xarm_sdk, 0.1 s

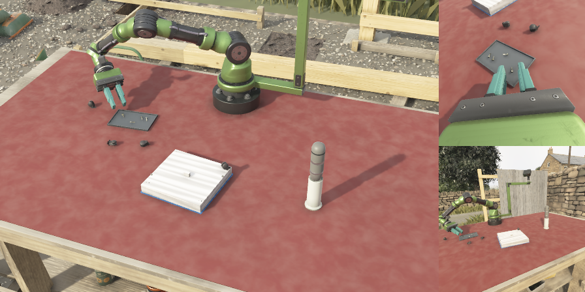R 207 -358 43, 56 64 -52, 76 -65 1, 28. Camera 1655 613 1116, -74 -31 -60, -37 93 -2
arm.set_servo_cartesian([207.0, -357.8, 43.1, 179.3, -58.8, 49.8])
arm.set_gripper_position(252)

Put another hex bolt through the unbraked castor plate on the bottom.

arm.set_servo_cartesian([207.8, -356.5, 41.2, 179.3, -58.8, 49.8])
arm.set_gripper_position(116)
